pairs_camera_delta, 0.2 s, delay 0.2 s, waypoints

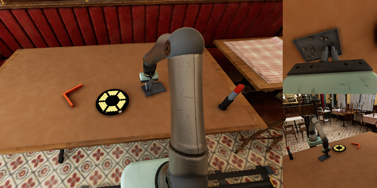R 47 -45 861, 0 64 77, -98 15 -13, 9. Base. Camera 651, 0 -64 -77

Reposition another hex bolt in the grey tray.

position x=+0 y=+0 z=+0 rotation rx=+0.1 ry=+0.3 rz=+0.3 grip=-3 | base forward=+0 left=+0 turn_left=+0.0
